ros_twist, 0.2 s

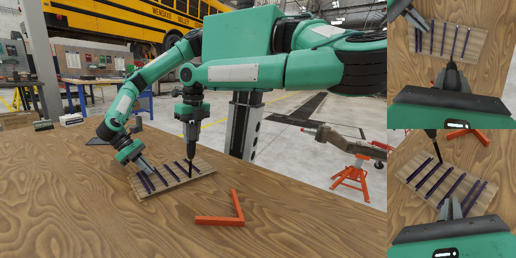R 551 -66 790, -33 63 -70, 88 47 0, 8. L 464 59 930, 0 0 -100, -96 28 0, 30. Base. Camera 887 406 1155, -74 -59 -33, -64 77 4

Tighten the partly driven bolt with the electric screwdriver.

right_twist: {linear: {x: 0.000, y: 0.000, z: 0.000}, angular: {x: 0.00, y: 0.00, z: 0.00}}
right_gripper: {position: 0.009}
left_twist: {linear: {x: 0.002, y: 0.001, z: 0.076}, angular: {x: 0.00, y: 0.00, z: 0.00}}
left_gripper: {position: 0.020}
cmd_vel: {linear: {x: 0.000, y: 0.000}, angular: {z: 0.00}}
